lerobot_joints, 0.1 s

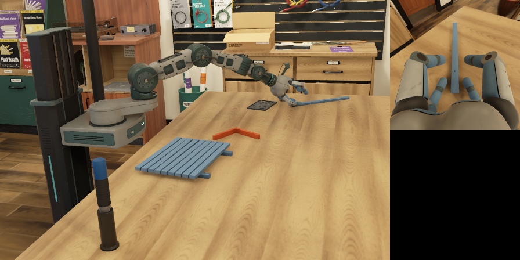R joints -39 3 67 51 2 5 136, 796 535 807, 70 46 -54, 7 -80 -59, 63, tips 0 -41 158, 41 0 158, 0 41 158, -41 0 158. Torso joints 474. Base. Camera 994 -1666 1400, -30 90 -32, 95 30 -5
{"j1.pos": -39.0, "j2.pos": 2.5, "j3.pos": 67.3, "j4.pos": 51.0, "j5.pos": 2.5, "j6.pos": 4.6, "j7.pos": 136.2, "grip.pos": 39, "thumb_x.pos": 0.0, "thumb_y.pos": -41.0, "thumb_z.pos": 157.5, "index_x.pos": 41.2, "index_y.pos": 0.0, "index_z.pos": 157.5, "middle_x.pos": 0.0, "middle_y.pos": 41.1, "middle_z.pos": 157.6, "ring_x.pos": -41.3, "ring_y.pos": 0.0, "ring_z.pos": 157.6, "t1.pos": 474.0, "forward.pos": 0.0, "left.pos": 0.0, "turn_left.pos": 0.0}

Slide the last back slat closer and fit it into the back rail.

{"j1.pos": -38.9, "j2.pos": 2.5, "j3.pos": 68.2, "j4.pos": 51.0, "j5.pos": 2.5, "j6.pos": 3.7, "j7.pos": 136.2, "grip.pos": 34, "thumb_x.pos": 0.0, "thumb_y.pos": -36.0, "thumb_z.pos": 157.5, "index_x.pos": 36.2, "index_y.pos": 0.0, "index_z.pos": 157.6, "middle_x.pos": 0.0, "middle_y.pos": 36.1, "middle_z.pos": 157.6, "ring_x.pos": -36.3, "ring_y.pos": 0.0, "ring_z.pos": 157.6, "t1.pos": 474.0, "forward.pos": 0.0, "left.pos": 0.0, "turn_left.pos": 0.0}
